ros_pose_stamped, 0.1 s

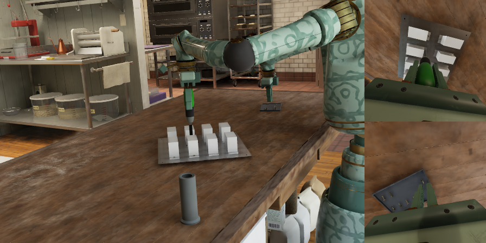R 520 -424 33, 1 -15 -99, 8 -99 15, 9. L 534 339 171, 0 1 -100, 57 -82 0, 34. Base. Camera -202 1546 476, 52 -82 -25, -85 -52 -7
right_pose: {position: {x: 0.5198, y: -0.4236, z: 0.0332}, orientation: {x: 0.996, y: 0.041, z: 0.004, w: 0.073}}
right_gripper: {position: 0.0091}
left_pose: {position: {x: 0.5344, y: 0.3391, z: 0.1710}, orientation: {x: -0.954, y: -0.298, z: -0.003, w: 0.002}}
left_gripper: {position: 0.0342}
base: {forward: 0.0000, left: 0.0000, turn_left: 0.000}

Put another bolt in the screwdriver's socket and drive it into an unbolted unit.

right_pose: {position: {x: 0.5210, y: -0.4219, z: 0.0278}, orientation: {x: 0.996, y: 0.058, z: 0.005, w: 0.073}}
right_gripper: {position: 0.0096}
left_pose: {position: {x: 0.5343, y: 0.3391, z: 0.1666}, orientation: {x: -0.954, y: -0.299, z: -0.003, w: 0.000}}
left_gripper: {position: 0.0009}
